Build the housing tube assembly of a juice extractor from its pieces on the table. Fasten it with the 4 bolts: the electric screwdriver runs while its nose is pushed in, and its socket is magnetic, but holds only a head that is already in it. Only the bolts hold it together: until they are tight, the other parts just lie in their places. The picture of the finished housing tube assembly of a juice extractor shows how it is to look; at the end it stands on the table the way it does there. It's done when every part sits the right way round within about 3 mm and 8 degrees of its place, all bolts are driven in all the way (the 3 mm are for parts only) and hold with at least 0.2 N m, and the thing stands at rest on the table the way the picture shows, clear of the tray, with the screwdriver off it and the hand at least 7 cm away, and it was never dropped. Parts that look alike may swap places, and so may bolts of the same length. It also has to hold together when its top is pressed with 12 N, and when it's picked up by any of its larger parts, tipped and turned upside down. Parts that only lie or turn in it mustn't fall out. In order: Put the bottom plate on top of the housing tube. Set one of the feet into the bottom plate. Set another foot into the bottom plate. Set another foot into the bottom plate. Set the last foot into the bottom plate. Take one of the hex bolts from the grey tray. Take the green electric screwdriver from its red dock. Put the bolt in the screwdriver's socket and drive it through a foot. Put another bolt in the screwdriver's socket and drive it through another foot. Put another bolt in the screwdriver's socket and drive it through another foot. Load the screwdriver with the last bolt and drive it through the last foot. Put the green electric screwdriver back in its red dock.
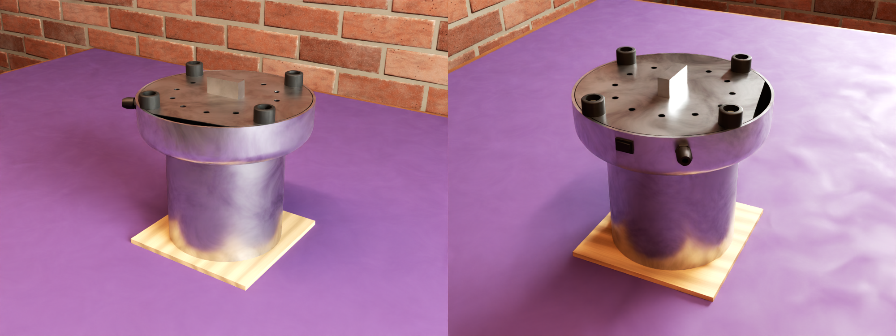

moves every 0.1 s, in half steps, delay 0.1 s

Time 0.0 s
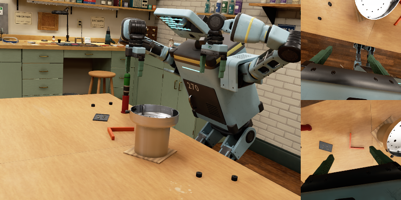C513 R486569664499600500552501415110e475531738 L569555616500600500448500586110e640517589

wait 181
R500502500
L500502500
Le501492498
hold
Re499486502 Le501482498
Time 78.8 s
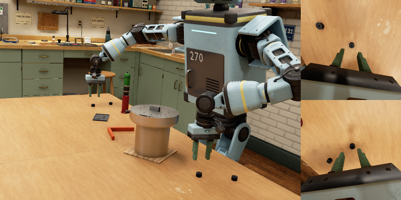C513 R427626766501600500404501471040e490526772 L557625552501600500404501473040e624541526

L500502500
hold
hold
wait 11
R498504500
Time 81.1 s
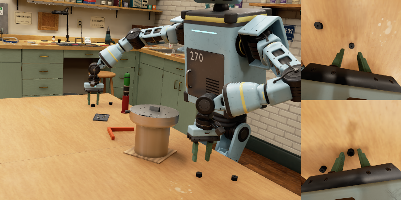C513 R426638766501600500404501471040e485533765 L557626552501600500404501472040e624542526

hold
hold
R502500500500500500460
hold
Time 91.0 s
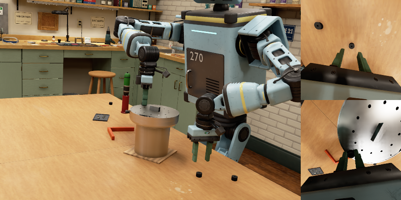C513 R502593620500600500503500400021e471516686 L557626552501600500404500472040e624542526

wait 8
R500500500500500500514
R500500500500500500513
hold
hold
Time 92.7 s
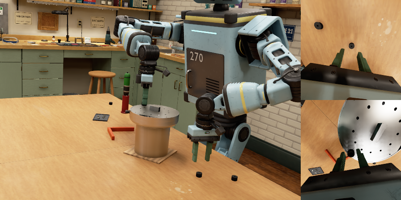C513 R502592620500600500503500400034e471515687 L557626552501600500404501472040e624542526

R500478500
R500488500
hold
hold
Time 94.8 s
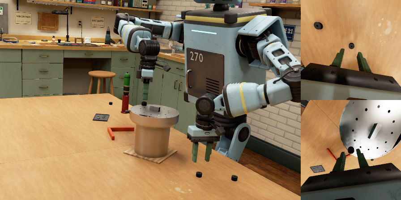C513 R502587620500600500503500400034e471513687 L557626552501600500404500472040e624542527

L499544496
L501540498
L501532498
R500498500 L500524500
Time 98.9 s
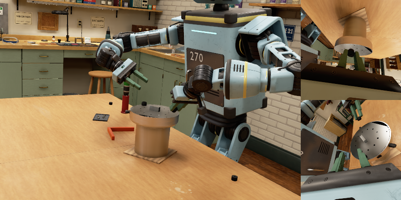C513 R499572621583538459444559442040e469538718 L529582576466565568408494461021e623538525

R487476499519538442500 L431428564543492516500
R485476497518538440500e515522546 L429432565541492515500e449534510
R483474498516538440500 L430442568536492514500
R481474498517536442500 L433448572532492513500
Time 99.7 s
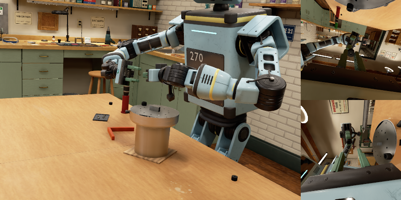C513 R493561620562491422493598483040e475548736 L501558605450516585414500449021e601553531

R507492480505512480500 L493502514
R509494479 L499500504500500500500
R507496486 L500500500
hold
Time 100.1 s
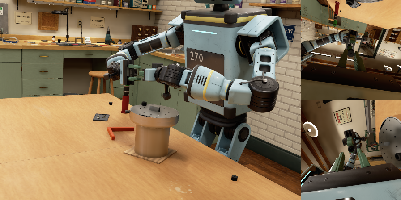C513 R494559616552486416507599488040e476551737 L498558609449514585414500449021e598554533

hold
hold
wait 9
R501500498
R506500492
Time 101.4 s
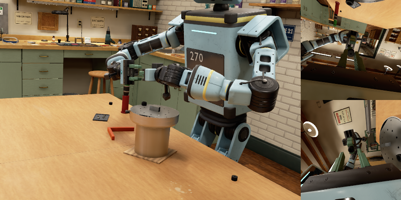C513 R494559615552486416507599488040e476551736 L498558609449514585414500449021e598554533

R511500485500502500500
R513500478
R513498476500502500500
R510496481
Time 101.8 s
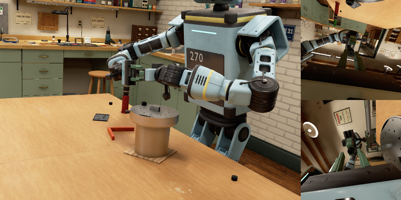C513 R496559612551486415507599487040e476552734 L498558609449514585414500449021e598554533

R505498488
R503500495
hold
R500500500500500500460
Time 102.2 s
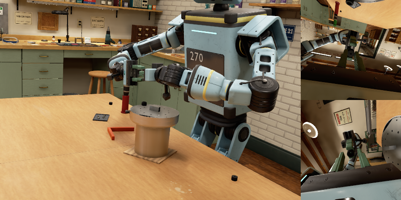C513 R498558609551486415507599487040e476553732 L498558609449514585414500449021e598554533

hold
hold
hold
hold
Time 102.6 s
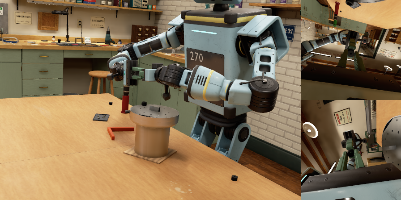C513 R498558609551486415507599487021e476553732 L498558609449514585414500449021e598554533

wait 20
L500500500500500500517
hold
hold
hold
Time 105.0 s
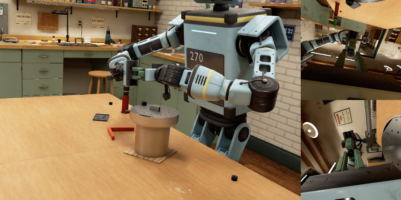C513 R498558609551486415507599487021e476553732 L498558609449514585414500449036e597554533

L502500500
L504498493
L508498484
R498500507 L515498468498500500500
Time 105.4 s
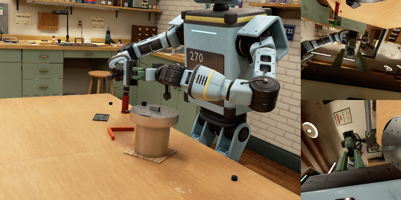C513 R498558609551486415507599487021e476553732 L499557608449514585414500449038e598554533

R495502512497498505500 L521502452494500499505
R493504512495496512500e494488501 L532512437485502497500e542470479
R493506506490492519500 L544522427479504497500
R495506495487488530500 L556532425472504496500
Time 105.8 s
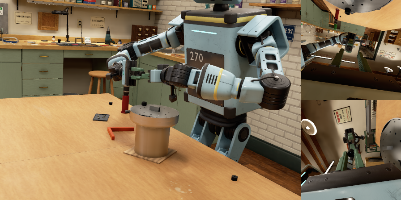C513 R497559611554486417501599485021e475552733 L505559596450521584414497449043e605551530

R501508485481484540500 L567540428468504495500
R504508481475480549500 L575544434466504494500
R505510480473476556500 L577550438463506493500
R505510480471474559500 L580552441461508491503
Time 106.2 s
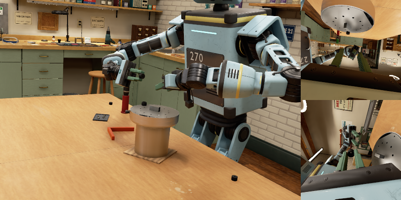C513 R497561608567493426474591467021e474551725 L520568581453543577412488454043e619542526

R505512480471472559500 L581552443460508489500
R506512482473470558500 L581554445460510487495
R504512483473468558500e489468439 L586556448457510486500
R502514483473468558500 L587556450457510486500
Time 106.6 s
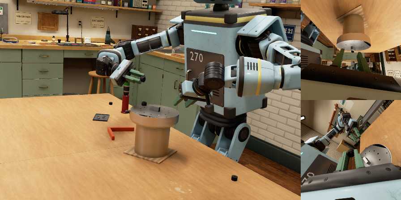C513 R498563604581511443449563441021e471548712 L537580569463568564408483464040e633534526

R503514485473466558500 L585556451459512485500
R503514485474464556500 L586558454461512483500
R500514484476464555500 L586558456461512483500
R498516484477464557500 L587560460463512484500
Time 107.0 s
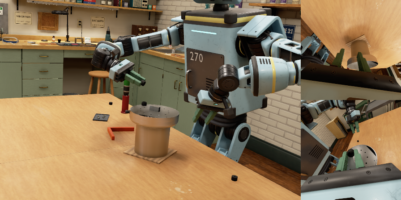C513 R498567601584536460449526418021e470541699 L556592559476587542404485477040e643528528

R498516484479462557500 L588562462463514484500
R498518484481458556500e506452449 L587566468465512484500
R496518484485458555500 L582566474468512485500
R494516483487458555500 L579570479472512486500
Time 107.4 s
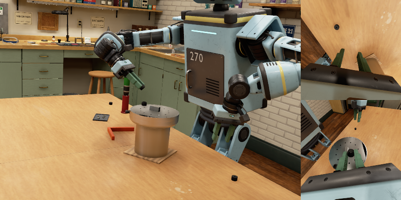C513 R498570597572565475473494404021e471532688 L575606551490598519401492489040e651523531

R492518483489458556500 L573572486474510486500
R491518482491456556500 L557566498479508489500
R491518480493456555500 L539556509486506493500
R491520480497456556500 L520540507491502496500
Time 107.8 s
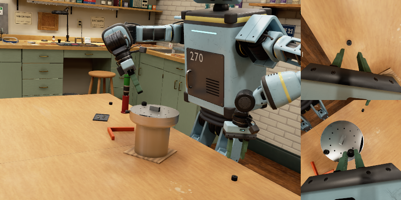C513 R496574594546588489511482402021e474523678 L589621550499600503400499497040e653524532

R491520480500456558500 L507526502
R489524482503460553500 L500514500
R490526486505468546500
R494526491503478530500
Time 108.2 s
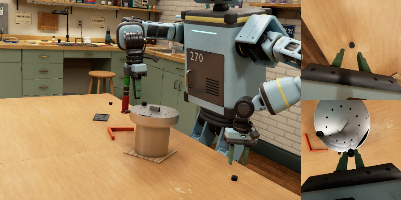C513 R494579589510599498545494411021e480516668 L591626550500600500400500497040e651527531

R497524497501490514500
R498522500501498504500
R500518500
R500510500500500500500 L500500500
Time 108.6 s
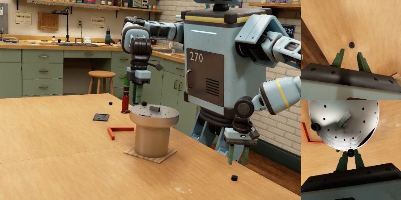C513 R493584589499600500552500415021e483515664 L591626550500600500400500497040e651527531

hold
hold
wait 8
R500502500
R502506501
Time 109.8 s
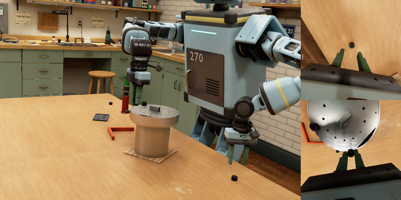C513 R493585589499600500552500415021e483516664 L591626550500600500400500497040e651527531

R502510501
R502512500
R500512500
R500512500
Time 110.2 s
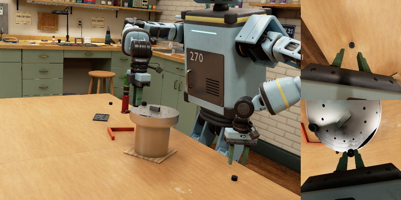C513 R493587589499600500552500415021e483517664 L591626550500600500400500497040e651527531

R500510500
R500510500
R500512500
R500512500
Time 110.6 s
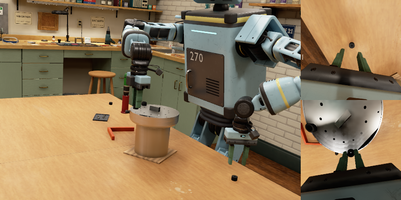C513 R493589589499600499552500415021e483518664 L591626550500600500400500497040e651527531

R500510500
R500508500
R500506500
R500506500
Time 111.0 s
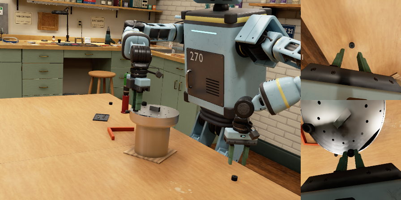C513 R494591589499600500552500415021e483520664 L591626550500600500400500497040e651527531

R500506500
R500506500
R500504500
R500504500
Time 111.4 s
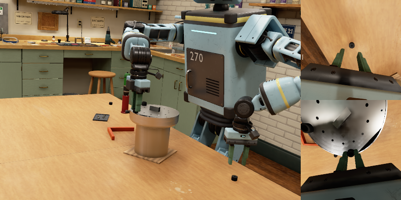C513 R493592589499600500552500415021e483520663 L591626550500600500400500497040e651527531

R500508500
R500500500
hold
hold
hold
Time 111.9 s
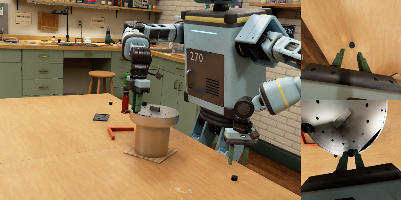C513 R494592589499600500552500415021e483520663 L591626550500600500400500497040e651527531

hold
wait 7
R500500500500500500515
R500500500500500500513
hold
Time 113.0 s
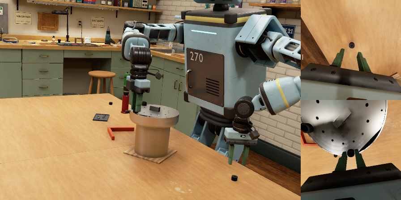C513 R493592589499600499552500415032e483520663 L591626550500600500400500497040e651527531

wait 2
R500494500
R500486500
R500476500
R500472500
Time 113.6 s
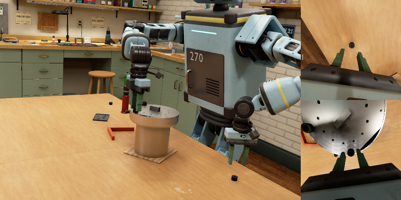C513 R493591589499600499552500415034e483520664 L591626550500600500400500497040e651527531

R500476500
R500486500
hold
hold
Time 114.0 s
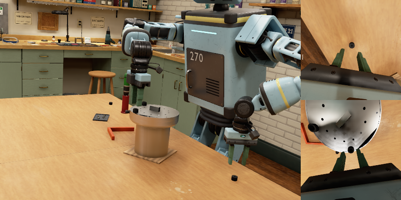C513 R494586589499600499552500415034e483517664 L591626550500600500400500497040e651527531

hold
hold
hold
hold
hold
hold
R500498500
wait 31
L500506498
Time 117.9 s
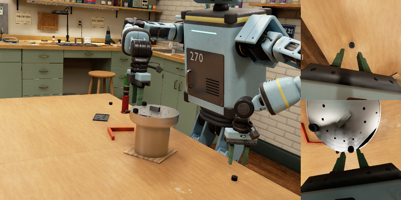C513 R493586589499600500552500415034e483517664 L591626550500600500400500497040e651527531

L499514496
L499526494
L498540492
L498544492
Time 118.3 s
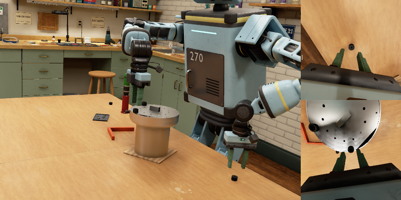C513 R493586589499600499552500415034e483517664 L590630549500600500400500497040e650529531

L500538498
L500528500
R500500500 L500520500
L500512500
